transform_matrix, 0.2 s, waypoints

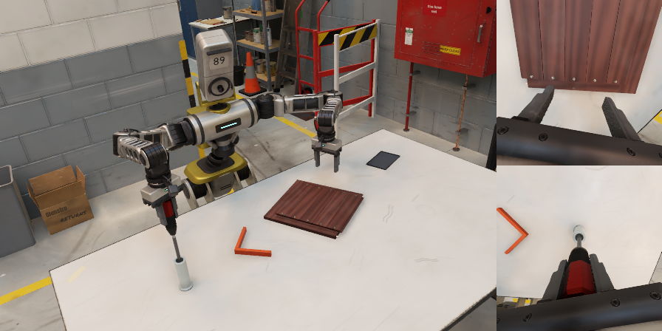R 508 -429 280, 1 0 -100, 31 -95 0, 33. L 400 270 138, 0 0 -100, -96 -29 0, 76. Base. Camera 1517 -684 982, -77 41 -49, 52 85 -11
right matrix: 0.949 0.314 0.005 0.508 0.314 -0.949 0.002 -0.429 0.006 0.000 -1.000 0.280; gripper: 0.033
left matrix: 0.288 -0.958 0.001 0.400 -0.958 -0.288 0.002 0.270 -0.001 -0.001 -1.000 0.138; gripper: 0.076
base: 0.000 0.000 0.000

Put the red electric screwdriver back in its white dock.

right matrix: 0.946 0.323 0.007 0.508 0.323 -0.946 0.000 -0.429 0.006 0.002 -1.000 0.265; gripper: 0.000
left matrix: 0.294 -0.956 -0.002 0.399 -0.956 -0.294 0.002 0.270 -0.002 0.001 -1.000 0.137
